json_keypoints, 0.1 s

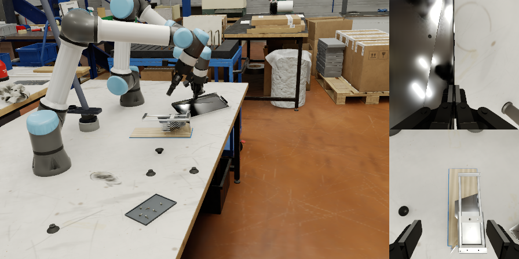R 464 -32 228, -52 -8 -85, -15 99 0, 85. L 476 361 80, -27 25 -93, -69 62 37, 1. Camera 982 -1584 703, -24 89 -38, 97 24 -4
{"right": {"points": [526.6, -22.3, 330.4, 472.1, -84.2, 228.6, 456.4, 19.8, 228.1]}, "left": {"points": [508.7, 331.4, 191.9, 469.3, 367.8, 84.0, 483.5, 355.0, 76.5]}}

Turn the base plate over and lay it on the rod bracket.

{"right": {"points": [529.6, -23.3, 330.1, 474.3, -82.5, 227.1, 458.6, 21.5, 229.5]}, "left": {"points": [528.2, 313.0, 200.1, 478.7, 358.9, 100.5, 491.6, 347.2, 90.6]}}
